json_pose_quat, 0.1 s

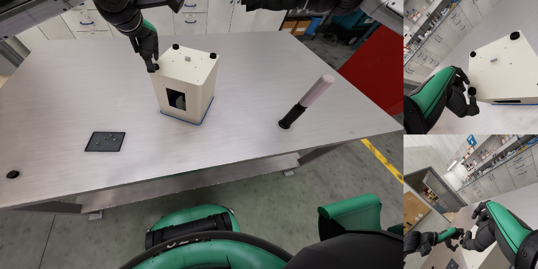R 563 -184 360, 0 97 -26, 100 2 8, 20, tips 17 22 107, 17 71 108, 7 44 74, -10 40 66, -21 39 59. L 579 24 200, 0 0 -100, -98 18 0, 21, tips 17 -22 107, 17 -72 108, 6 -44 74, -10 -40 66, -22 -39 59. Base. Camera 169 -18 441, 51 -15 -85, -21 -98 5
{"right": {"position": [0.563, -0.184, 0.360], "rotation": [0.413, -0.536, -0.584, -0.449], "gripper": 0.020, "thumb": [0.017, 0.022, 0.107], "index": [0.017, 0.071, 0.108], "middle": [0.007, 0.044, 0.074], "ring": [-0.010, 0.040, 0.066], "little": [-0.021, 0.039, 0.059]}, "left": {"position": [0.579, 0.024, 0.200], "rotation": [0.001, 0.641, -0.767, 0.001], "gripper": 0.021, "thumb": [0.017, -0.022, 0.107], "index": [0.017, -0.072, 0.108], "middle": [0.006, -0.044, 0.074], "ring": [-0.010, -0.040, 0.066], "little": [-0.022, -0.039, 0.059]}, "base": [0.000, 0.000, 0.000]}

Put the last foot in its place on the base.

{"left": {"position": [0.574, 0.022, 0.208], "index": [0.016, -0.072, 0.108], "little": [-0.021, -0.039, 0.059]}}
